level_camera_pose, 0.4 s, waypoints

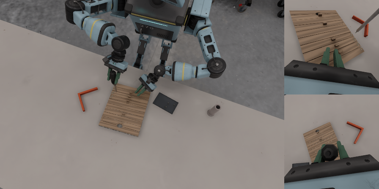R -124 813 474, -24 84 -49, -89 0 45, 35. L 17 992 483, -64 63 -45, -63 -9 78, 14. Base. Camera 1811, 4 90 43, 100 -5 0
R469703368476584451411500545035 L504748371436563455437491578014 B500500500

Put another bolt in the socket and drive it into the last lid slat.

R460707354475584451411500545000 L529749364462578451415491552014
